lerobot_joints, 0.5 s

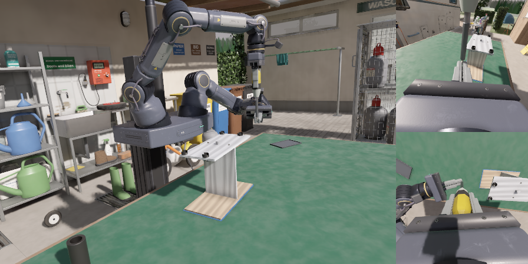R joints -20 50 36 70 -39 86 44, 468 70 371, -1 0 -100, 24 -97 0, 33. L joints 74 101 81 114 117 -36 -57, 463 80 222, 34 -92 -19, -94 -35 0, 1. Torso joints 595. Base. Camera 929 -908 436, -61 76 -23, 79 61 -7
{"right_j1.pos": -19.5, "right_j2.pos": 49.7, "right_j3.pos": 35.6, "right_j4.pos": 70.3, "right_j5.pos": -39.4, "right_j6.pos": 85.5, "right_j7.pos": 44.0, "right_grip.pos": 30, "left_j1.pos": 74.4, "left_j2.pos": 101.0, "left_j3.pos": 81.0, "left_j4.pos": 113.8, "left_j5.pos": 117.1, "left_j6.pos": -36.0, "left_j7.pos": -56.7, "left_grip.pos": 1, "t1.pos": 595.2, "forward.pos": 0.0, "left.pos": 0.0, "turn_left.pos": 0.0}

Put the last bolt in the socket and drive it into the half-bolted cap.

{"right_j1.pos": -22.1, "right_j2.pos": 48.1, "right_j3.pos": 30.6, "right_j4.pos": 70.9, "right_j5.pos": -36.1, "right_j6.pos": 83.7, "right_j7.pos": 71.4, "right_grip.pos": 0, "left_j1.pos": 74.5, "left_j2.pos": 101.0, "left_j3.pos": 81.1, "left_j4.pos": 113.8, "left_j5.pos": 117.2, "left_j6.pos": -36.1, "left_j7.pos": -56.8, "left_grip.pos": 0, "t1.pos": 594.6, "forward.pos": 0.0, "left.pos": 0.0, "turn_left.pos": 0.0}
